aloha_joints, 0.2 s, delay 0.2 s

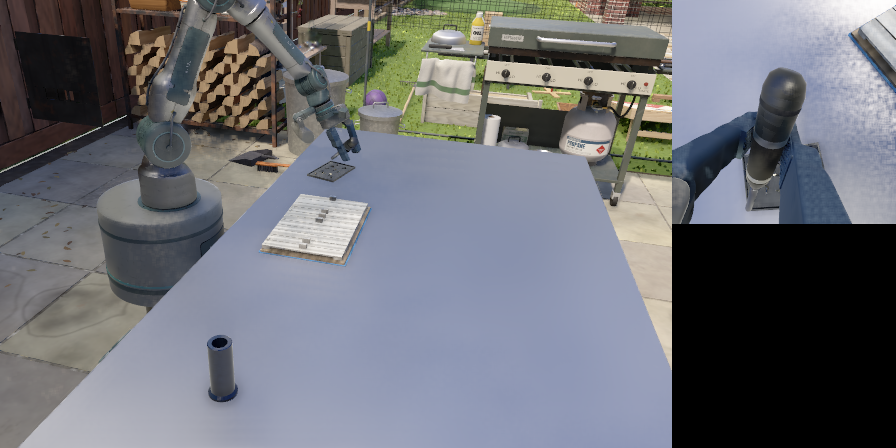R joints -43 17 121 -44 27 -55, 469 303 80, 47 1 -88, -63 -70 -34, 27. Torso joints 6. Base. Camera 831 -1269 668, -21 87 -45, 97 26 4
[-0.751, 0.293, 2.108, -0.761, 0.479, -0.957, 0.30, 0.006, 0.000, 0.000, 0.000]

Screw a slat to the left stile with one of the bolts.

[-0.741, 0.268, 2.099, -0.717, 0.497, -1.014, 0.00, 0.006, 0.000, 0.000, 0.000]
